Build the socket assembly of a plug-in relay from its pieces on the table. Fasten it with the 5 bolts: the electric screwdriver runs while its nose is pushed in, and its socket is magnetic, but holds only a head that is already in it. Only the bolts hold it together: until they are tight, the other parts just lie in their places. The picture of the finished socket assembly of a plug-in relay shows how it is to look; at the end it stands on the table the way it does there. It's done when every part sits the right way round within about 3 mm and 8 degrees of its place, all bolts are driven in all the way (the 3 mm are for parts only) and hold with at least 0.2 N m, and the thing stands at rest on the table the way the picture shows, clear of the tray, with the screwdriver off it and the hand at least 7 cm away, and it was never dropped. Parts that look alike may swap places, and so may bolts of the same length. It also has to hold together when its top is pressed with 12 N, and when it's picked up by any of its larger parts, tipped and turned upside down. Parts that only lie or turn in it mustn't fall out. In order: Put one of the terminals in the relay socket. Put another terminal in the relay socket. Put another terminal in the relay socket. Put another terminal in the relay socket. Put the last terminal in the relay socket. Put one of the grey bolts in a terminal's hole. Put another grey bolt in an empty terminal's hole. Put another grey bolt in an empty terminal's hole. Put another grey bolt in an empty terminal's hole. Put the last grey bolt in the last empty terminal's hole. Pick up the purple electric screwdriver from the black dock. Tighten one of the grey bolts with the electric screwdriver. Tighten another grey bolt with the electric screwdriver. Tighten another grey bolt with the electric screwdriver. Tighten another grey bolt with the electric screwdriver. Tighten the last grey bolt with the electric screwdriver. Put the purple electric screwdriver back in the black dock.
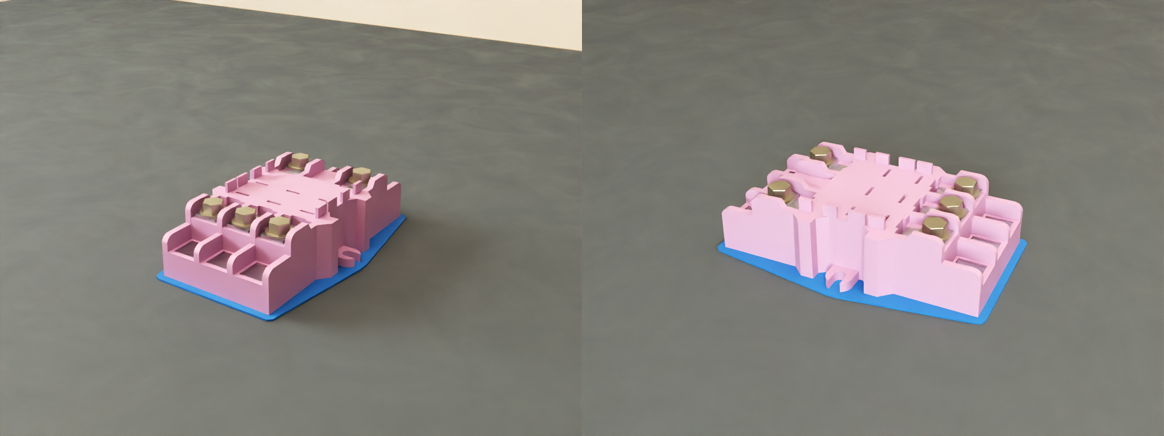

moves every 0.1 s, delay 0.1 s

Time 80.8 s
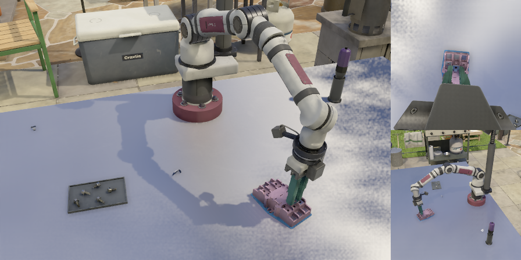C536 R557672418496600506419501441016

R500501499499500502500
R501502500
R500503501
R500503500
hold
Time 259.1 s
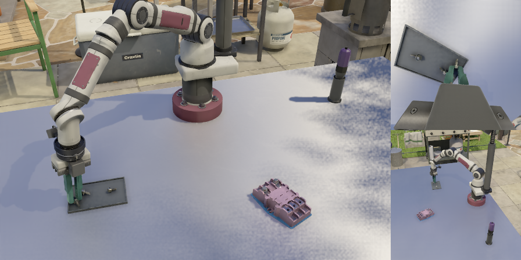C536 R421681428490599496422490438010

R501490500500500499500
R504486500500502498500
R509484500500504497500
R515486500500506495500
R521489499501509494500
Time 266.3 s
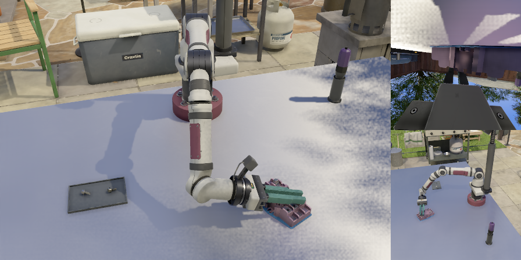C536 R562671419596526510490500599011

hold
hold
hold
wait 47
R500497500
R499492500
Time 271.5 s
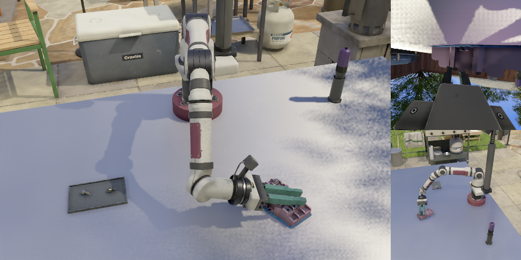C536 R562671419596526510490500599017

R496487500498499500500
R492485501494498501500
R486488502490497503500
R479492503487496504500
R473495503484494505500
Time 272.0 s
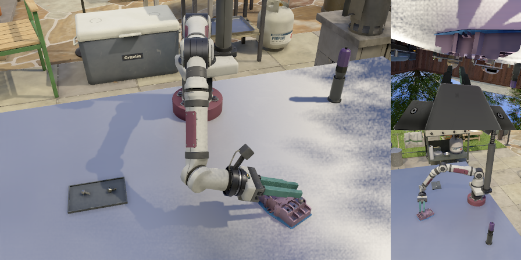C536 R558665419595530509487509599017

R469497504481492506500
R464497504478490507500
R459497504475488508500
R454498505473486510500
R450499506472484511500
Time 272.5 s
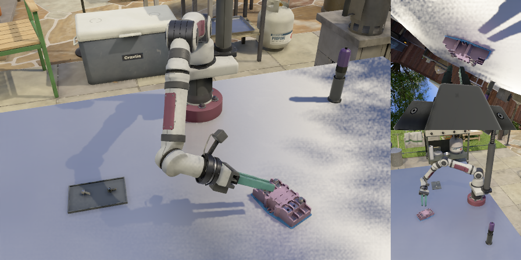C536 R540663421589544510470543585017

R446500506471482512500
R444501505469480512500
R441501506469477513500
R440500508470474515500
R437499509470472516500
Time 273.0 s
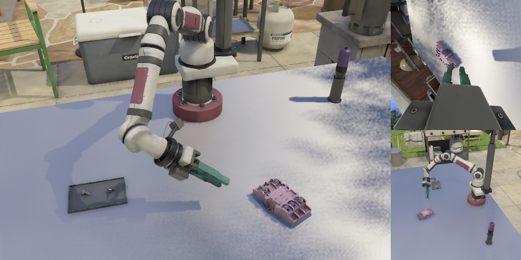C536 R512663424575565508437568538017

R435500510471470516500
R434502509474468516500
R434505506476467517500
R435507505478466517500
R436508505480466518500
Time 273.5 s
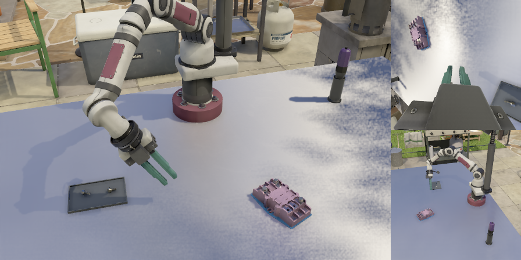C536 R479664428552585506420551468017

R439507505484467517500
R440506505487468517500
R444506507489469516500
R447507509491470515500
R451508508493472514500
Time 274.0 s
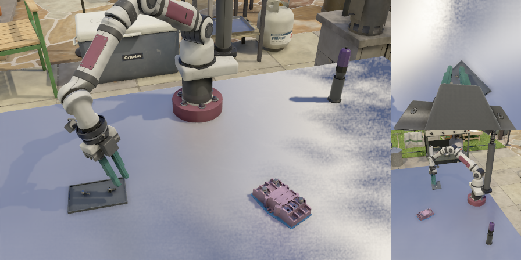C536 R450667431525597503444517419017

R455509505495474513500
R461509503497477512500
R466508503498480511500
R471507503499483509500
R475507503499485508500
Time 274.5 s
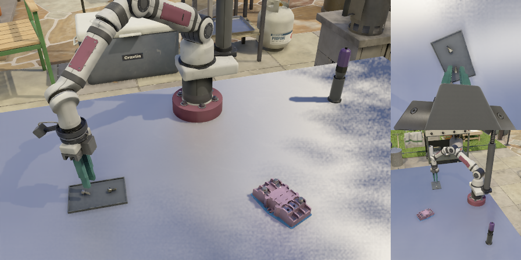C536 R429671433505600503480503402017

R482508502499489506500
R489509501500493504500
R495508501
R498506500500499501500
R500504500
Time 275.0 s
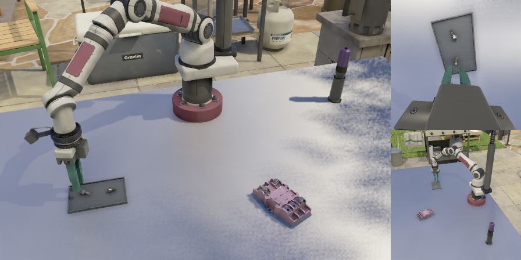C536 R423675434497600502494502400017

R500502500
hold
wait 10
R500502500
R499505500
R499507500
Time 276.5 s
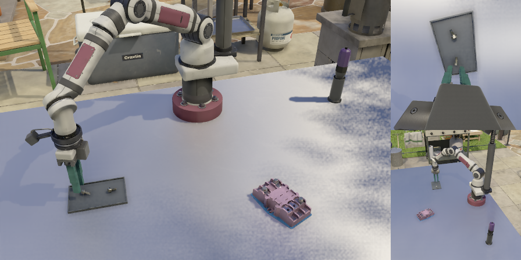C536 R423676434497600502494502400017

R500507501499500500500
R500506500
R500505500
R500504500
R500503500500500500493
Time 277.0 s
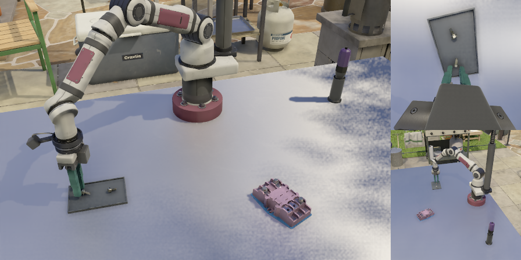C536 R422680434497600501494501400017

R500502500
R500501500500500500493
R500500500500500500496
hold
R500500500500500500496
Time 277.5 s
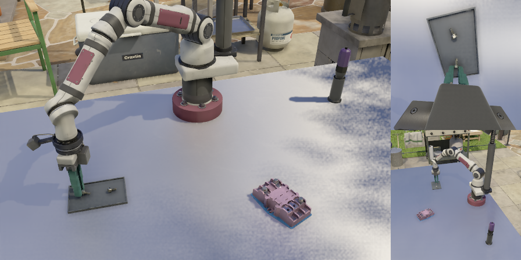C536 R422680434497600501494501400010

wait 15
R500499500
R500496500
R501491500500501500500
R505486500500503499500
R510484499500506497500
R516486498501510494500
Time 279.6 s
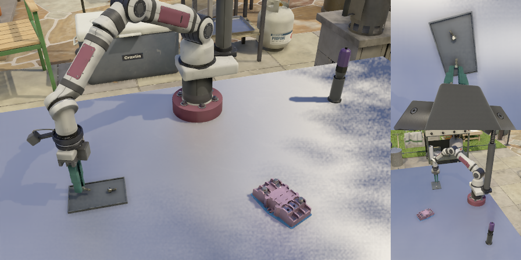C536 R424675434499600501490501401010

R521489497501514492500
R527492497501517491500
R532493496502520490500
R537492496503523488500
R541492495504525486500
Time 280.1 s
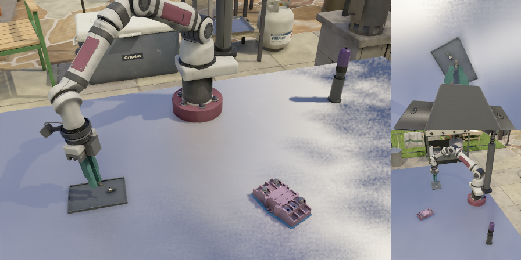C536 R437671433512599502463506407010

R545491493506528484500
R548490491508530483500
R553489491511532482500
R557489492514534481500
R560489492517535481500
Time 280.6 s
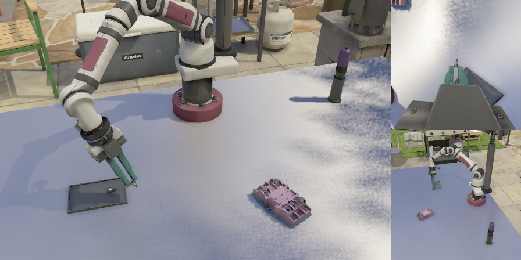C536 R461666429539592502427532440010

R561490492519535480500
R564491490522535479500
R566493489525534479500
R565494490527533479500
R564495491529532479500
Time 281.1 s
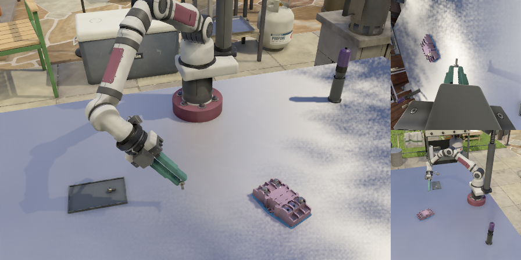C536 R493662424568574501426567507010

R564495491531530480500
R563496491532528481500
R559499492531526482500
R555502492530524483500
R552503492529521484500
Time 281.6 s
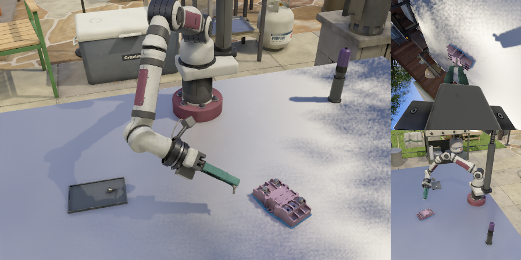C536 R525660420587550496468561572010

R549503492528518484500
R544503493526516486500
R539503494524514487500
R534503495521512489500
R530503496518510490500
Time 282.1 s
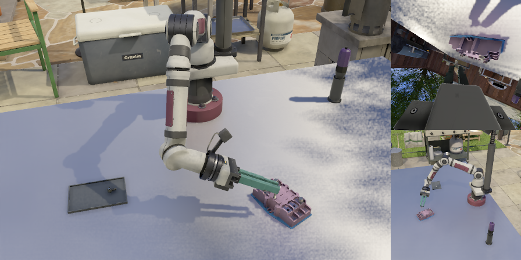C536 R549662416595530488506520598010

R524505496516508492500
R519508497513506494500
R512510498508504496500
R506511499
R501509500501501499500
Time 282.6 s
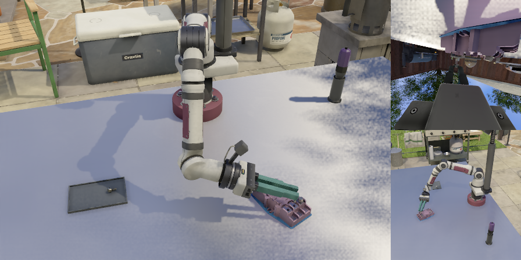C536 R558665415596524485515500599010

R500506500
hold
hold
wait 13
R500501500
R500502501
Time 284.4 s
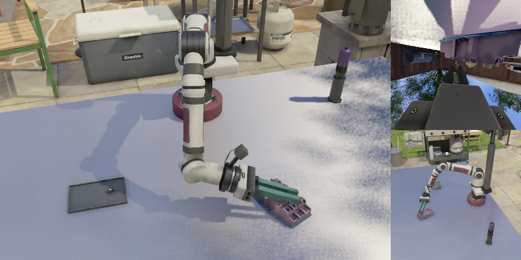C536 R558667415596524485516500599010

hold
hold
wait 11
R500501500
R500501500501500501500
R500502500
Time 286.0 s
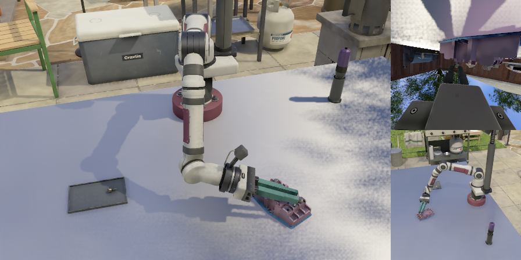C536 R558668415596524485516500599010

R500502500
R500502500
R500502500
R500503500
R500503500500500501500
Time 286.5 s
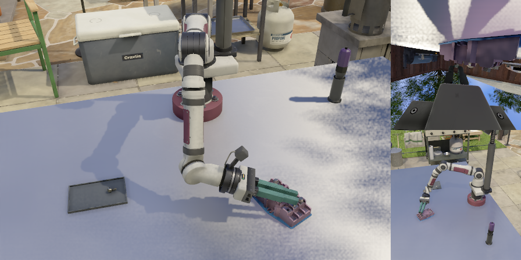C536 R558668415596524485516499599010

R500500500500500500500
hold
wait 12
R500499500
R500498500
R500498500
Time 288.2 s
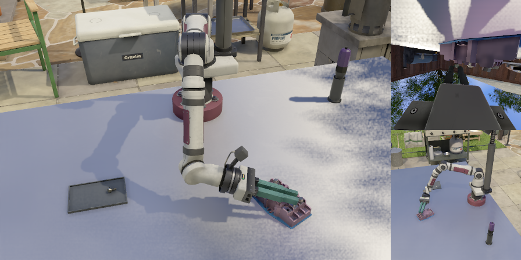C536 R558668415596524485516499599010

R500498500
hold
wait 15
R501500501
hold
hold
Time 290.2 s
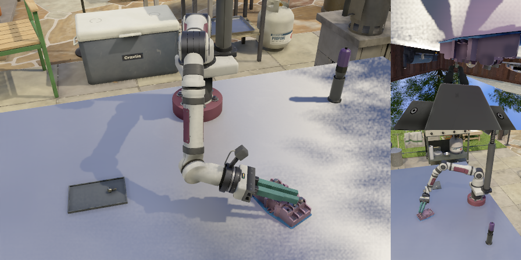C536 R558668415596524485516499599010

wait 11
R500501500500500501500
hold
R500502500
R500502500
R500503500
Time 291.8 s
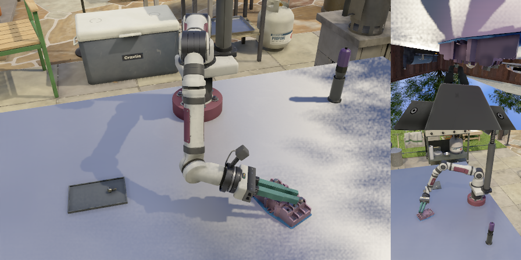C536 R558668416596525485516499599010

R500503500
R500503500500500501500
R500502500
R500503500499500501500
R500503500499500501500
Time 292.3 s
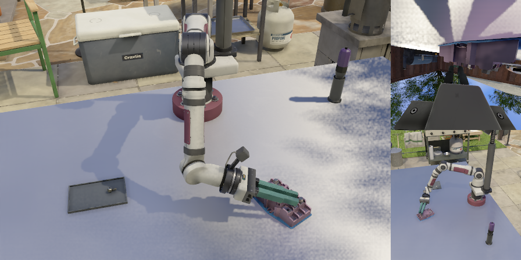C536 R558670415595526485516500599010

R500503500
R500502500
hold
R500501500
R500501500500500500514
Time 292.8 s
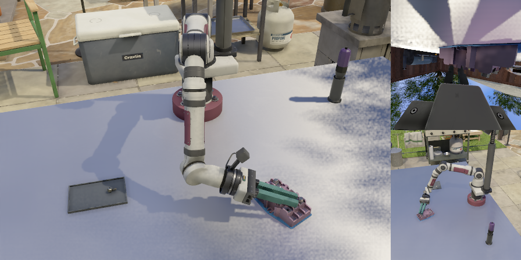C536 R558671416595527485516501599010

R500500500500500500507
hold
hold
hold
hold
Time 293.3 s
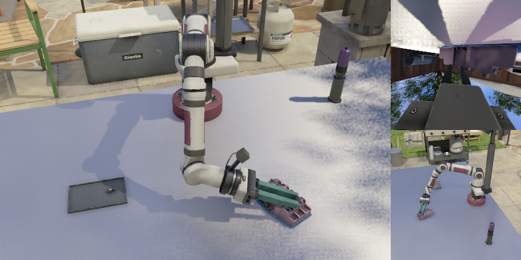C536 R558671416595527485516501599017

hold
hold
hold
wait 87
R500498500
R500495500
